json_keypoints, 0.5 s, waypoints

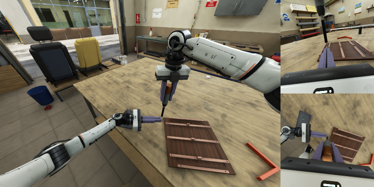R 531 -41 1024, 0 0 -100, 24 -97 0, 30. L 529 -31 844, 25 -97 -7, -97 -25 -1, 2. Base. Camera 154 17 1339, 77 15 -62, 20 -98 0
{"right": {"points": [530.7, -41.1, 1143.9, 525.0, -16.8, 1023.9, 537.3, -65.4, 1023.9]}, "left": {"points": [499.8, 85.3, 852.5, 518.9, -33.3, 843.5, 539.9, -28.0, 843.6]}, "base": [0.0, 0.0, 0.000]}

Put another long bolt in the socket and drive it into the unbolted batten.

{"right": {"points": [531.7, -40.2, 1140.7, 529.4, -29.9, 1020.7, 534.4, -49.6, 1020.7]}, "left": {"points": [499.8, 85.4, 852.4, 519.6, -33.0, 843.5, 539.2, -28.0, 843.6]}}
